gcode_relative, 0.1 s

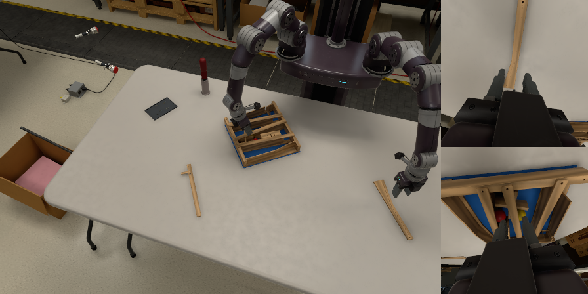R 332 -304 89, -22 25 -94, -74 -67 0, 33. L 502 373 120, -1 -1 -100, 47 -88 0, 41. Base. Camera 1415 -18 1372, -58 -23 -78, -32 95 -4

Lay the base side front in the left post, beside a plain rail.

T1 G91 G1 X0.0 Y0.3 Z6.5
T2 G91 G1 X5.9 Y3.8 Z-2.5 A0.1 B0.2 C0.9 S46.2
